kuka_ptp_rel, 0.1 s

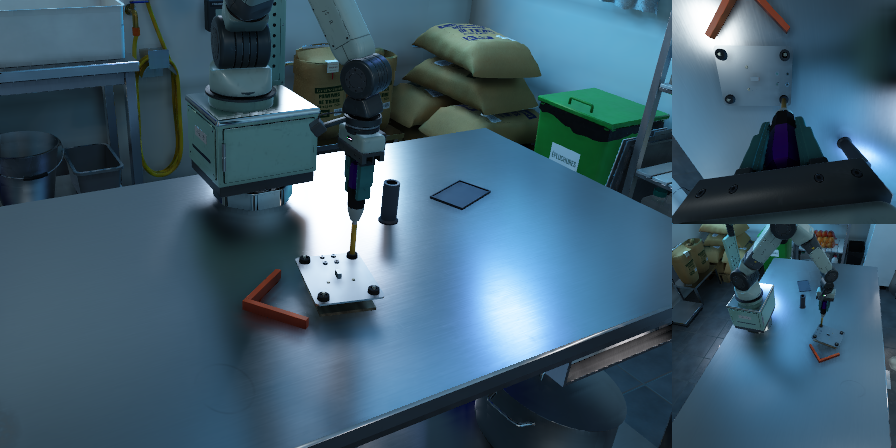R joints 9 35 22 116 -22 34 -60, 426 32 189, 0 0 -100, -100 4 0, 32. Camera 1450 -645 749, -75 47 -46, 50 86 6

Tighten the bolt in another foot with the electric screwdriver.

GRIP(0.0)
